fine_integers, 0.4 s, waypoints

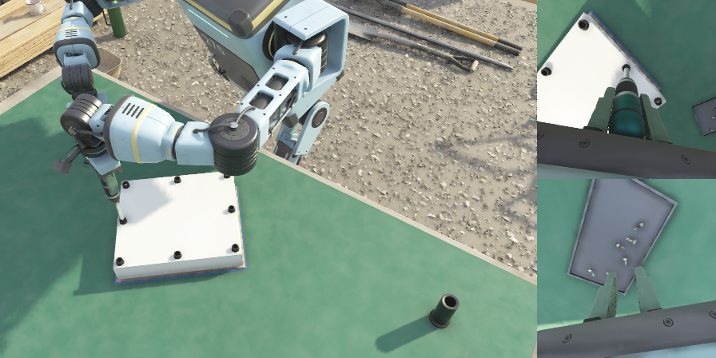R 445 -237 803, -1 -3 -100, 98 -18 0, 23. L 559 130 969, 1 0 -100, 0 -100 0, 31. Base. Camera 745 915 1819, -43 -49 -76, -76 65 0
44509,-23655,80322,23986,19978,-385,2344,55924,13046,96910,31371,-2,174,3116,0,0,0

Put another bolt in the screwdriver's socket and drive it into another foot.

44497,-23653,80330,23984,19998,-353,2344,55981,13253,96916,31319,6,103,0,-1,2,0
